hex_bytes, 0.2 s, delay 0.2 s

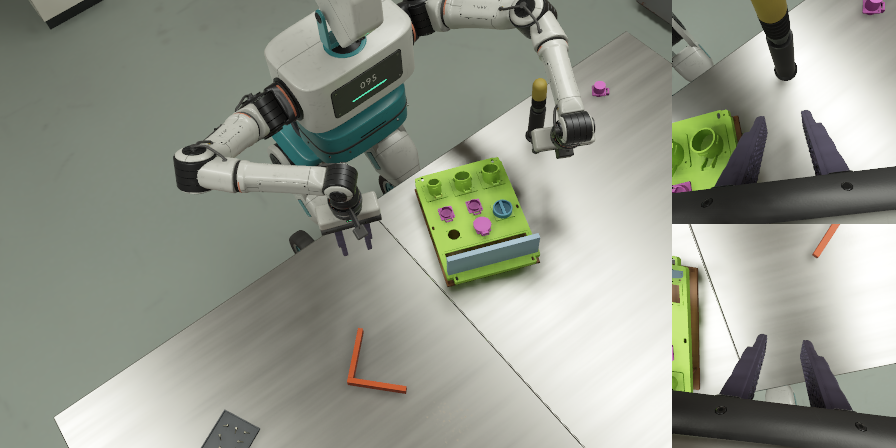R -160 1493 858, 0 100 2, -98 1 -22, 43. L 296 1538 1119, -7 88 48, 99 2 10, 44. Base. Camera 1663, -12 85 52, 99 14 0

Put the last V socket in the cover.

800800800800800800A999409B38877DE72C864A7A800800800
